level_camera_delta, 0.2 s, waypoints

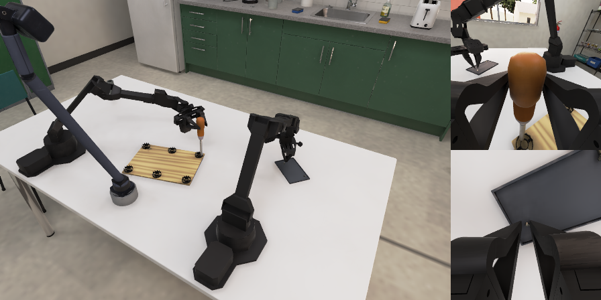R 273 843 1016, -1 100 -1, -2 -1 -100, 11. L -96 695 1054, 65 15 -74, -75 -2 -66, 36. Camera 1633, 0 62 79, 100 0 0

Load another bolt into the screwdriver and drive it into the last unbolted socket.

R500500499500516500500 L500500500500500500496
